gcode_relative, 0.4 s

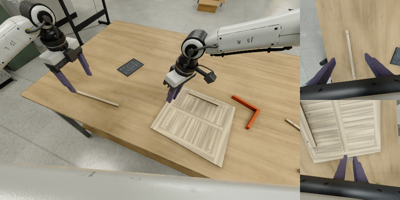R 472 -68 86, 2 11 -99, -70 71 6, 20. L 506 340 129, -1 0 -100, 96 -28 0, 100. Base. Head 4 55. Camera 142 5 533, 57 4 -82, 7 -100 0

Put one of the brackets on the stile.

T1 G91 G1 X-0.1 Y-23.8 Z-25.9 A-5.1 B1.0 C16.2 S0.0
